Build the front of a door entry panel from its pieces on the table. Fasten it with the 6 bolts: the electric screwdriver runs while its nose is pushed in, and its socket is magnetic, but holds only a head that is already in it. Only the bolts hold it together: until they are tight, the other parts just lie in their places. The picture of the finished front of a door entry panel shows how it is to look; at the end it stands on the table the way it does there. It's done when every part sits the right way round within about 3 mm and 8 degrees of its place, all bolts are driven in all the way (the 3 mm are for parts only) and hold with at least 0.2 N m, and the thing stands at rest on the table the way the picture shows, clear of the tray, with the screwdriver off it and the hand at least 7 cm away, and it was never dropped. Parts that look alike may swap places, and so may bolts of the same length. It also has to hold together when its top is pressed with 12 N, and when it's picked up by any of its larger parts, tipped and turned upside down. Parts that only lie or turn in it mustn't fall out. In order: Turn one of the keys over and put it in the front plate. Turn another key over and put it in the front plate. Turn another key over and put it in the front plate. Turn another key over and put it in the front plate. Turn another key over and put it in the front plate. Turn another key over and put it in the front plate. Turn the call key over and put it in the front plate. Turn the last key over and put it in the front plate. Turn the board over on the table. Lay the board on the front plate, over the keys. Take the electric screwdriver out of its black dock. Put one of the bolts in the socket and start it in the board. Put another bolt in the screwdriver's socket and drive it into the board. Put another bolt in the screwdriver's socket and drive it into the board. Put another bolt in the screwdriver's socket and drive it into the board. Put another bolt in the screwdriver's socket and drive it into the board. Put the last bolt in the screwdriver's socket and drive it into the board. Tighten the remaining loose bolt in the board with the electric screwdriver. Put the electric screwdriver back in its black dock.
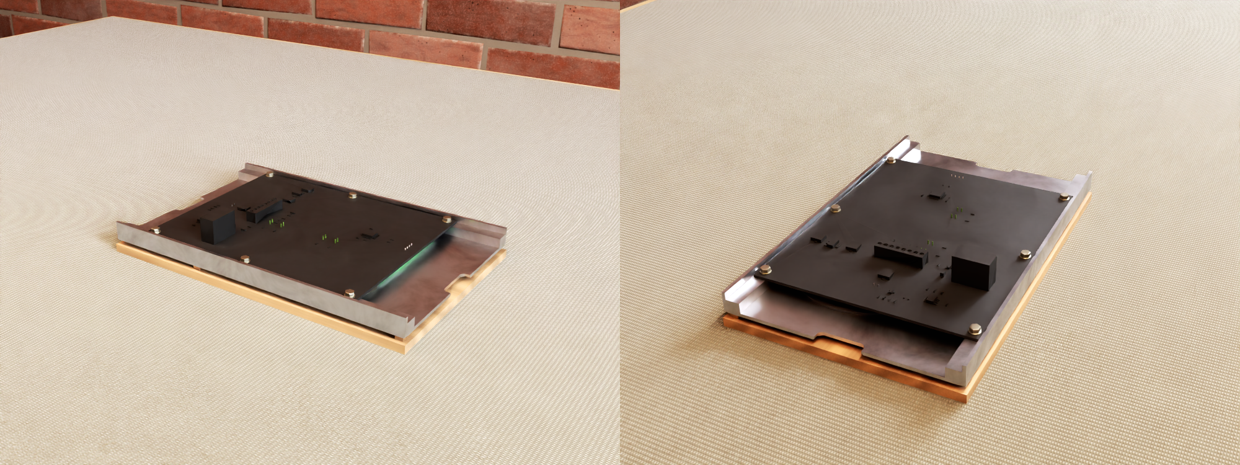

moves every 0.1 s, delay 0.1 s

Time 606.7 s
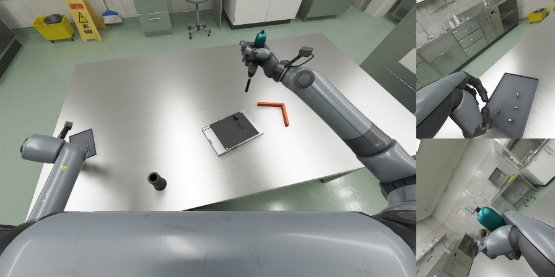C560 R523573374400498504504499600000t538559605i524538569m506536569r487533563e612586269 L364643315503598520599500489001t518466607i525441609m506456575r487460566e404603214 E500560

Rm501507490 L501513506500498500500
Rm501507490 L501513506500498500500
Ri501508487m501507490 L501512504
Rm501507490 L501510502500499500500
Rm501507490 L501508500
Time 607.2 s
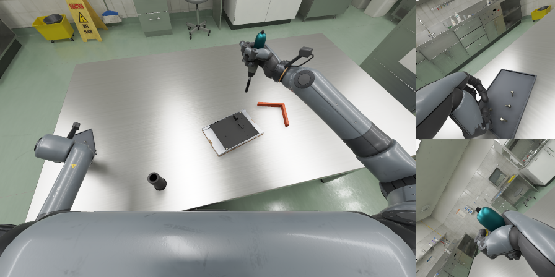C560 R523573374400498504504499600000t538559605i524538569m506536569r487533563e612586269 L364650318502598519600500492001t518466607i525441609m506456575r487460566e405605217 E500560

Rm501507490 L501507500
Rm501507490
Rm501507490
Rm501507490 L500500499
Rm501507490
Rm501507490
Rm501507490
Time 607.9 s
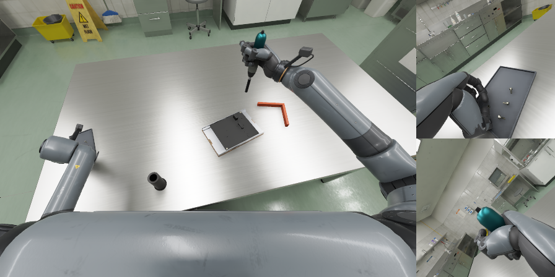C560 R523573374400498504504499600000t538559605i524538569m506536569r487533563e612586269 L364652318502598519600500492001t518466607i525441609m506456575r487460566e405605217 E500560

Rm501507490
Rm501507490 L501499499
Rm501507490
Rm501507490
Rm501507490
Rm501507490
Rm501507490
Rm501507490 L500500500
Rm501507490 L500502500
Rm501507490 L500503500
Rm501507490 L500502500
